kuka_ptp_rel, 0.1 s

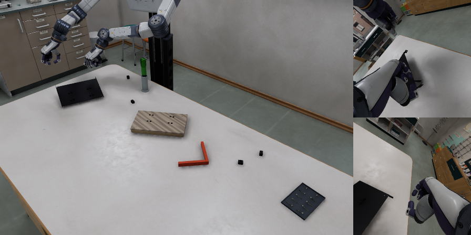R joints 41 37 -43 82 18 -80 67, 646 -334 184, -1 0 -100, 79 -62 -1, 7, tips 18 31 106, 18 63 108, 6 44 74, -10 40 66, -22 39 59. L joints 58 2 -94 79 31 -54 52, 496 -168 124, -1 1 -100, -76 65 1, 7, tips 18 -31 106, 18 -63 108, 6 -44 74, -10 -40 66, -21 -39 59. Torso joints 825. Base. Camera 1714 877 856, -75 -30 -59, -38 93 0

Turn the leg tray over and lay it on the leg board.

R: PTP_REL {A1 0.46, A2 -1.75, A3 -0.92, A4 -3.89, A5 -0.96, A6 2.26, A7 0.79}
R: GRIP(6.7)
L: PTP_REL {A1 -0.66, A2 -0.37, A3 -0.60, A4 -1.44, A5 -0.59, A6 1.24, A7 0.21}
L: GRIP(6.7)
